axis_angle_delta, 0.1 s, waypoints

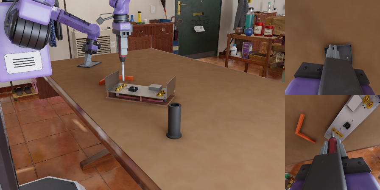R 446 -60 946, 0 0 -100, -6 -100 0, 28. L 437 479 782, -35 -15 -93, -37 93 -1, 2. Base. Camera -7 -1072 1155, 45 82 -35, 88 -48 -2

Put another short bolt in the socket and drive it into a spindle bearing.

right position: 5.8 0.2 5.0; rotation: 0.00 0.02 -1.00 6.6; gripper: 0.0
left position: 1.1 -1.2 2.0; rotation: 0.18 -0.25 0.95 6.4; gripper: 0.0
base: 0.0 0.0 0.0
